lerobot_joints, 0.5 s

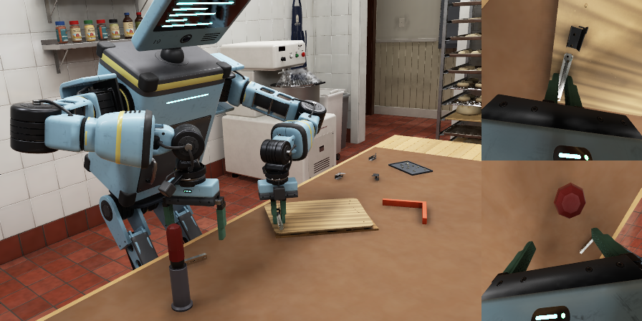R joints 125 57 -107 108 92 -79 116, 482 -299 912, 1 0 -100, -90 -43 -1, 110. L joints 94 26 -91 105 68 -85 35, 430 75 789, 1 0 -100, 72 70 1, 13. Torso joints 417. Base. Camera 1190 -922 1352, -64 71 -29, 75 65 -6
{"right_j1.pos": 124.9, "right_j2.pos": 56.8, "right_j3.pos": -107.1, "right_j4.pos": 108.4, "right_j5.pos": 91.7, "right_j6.pos": -79.4, "right_j7.pos": 115.6, "right_grip.pos": 100, "left_j1.pos": 94.0, "left_j2.pos": 25.9, "left_j3.pos": -90.9, "left_j4.pos": 105.3, "left_j5.pos": 68.2, "left_j6.pos": -85.5, "left_j7.pos": 34.6, "left_grip.pos": 12, "t1.pos": 416.8, "forward.pos": 0.0, "left.pos": 0.0, "turn_left.pos": 0.0}

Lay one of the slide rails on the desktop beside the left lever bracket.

{"right_j1.pos": 124.9, "right_j2.pos": 56.8, "right_j3.pos": -107.1, "right_j4.pos": 108.4, "right_j5.pos": 91.7, "right_j6.pos": -79.4, "right_j7.pos": 115.6, "right_grip.pos": 100, "left_j1.pos": 93.7, "left_j2.pos": 25.7, "left_j3.pos": -91.0, "left_j4.pos": 105.1, "left_j5.pos": 67.9, "left_j6.pos": -85.4, "left_j7.pos": 34.7, "left_grip.pos": 0, "t1.pos": 416.7, "forward.pos": -0.1, "left.pos": 0.1, "turn_left.pos": 0.0}
